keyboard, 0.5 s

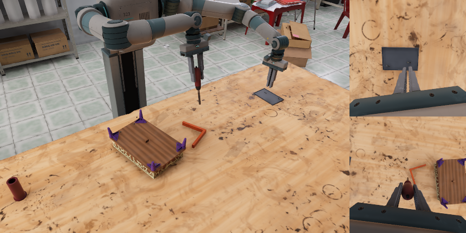R 105 662 1140, 13 97 -19, -83 0 -55, 35. L 557 867 1409, 0 100 0, -69 0 72, 8. Base. Camera 1684, 0 62 79, 100 0 0

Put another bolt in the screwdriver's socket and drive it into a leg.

R> x35 L> a5 r1 w1 q18
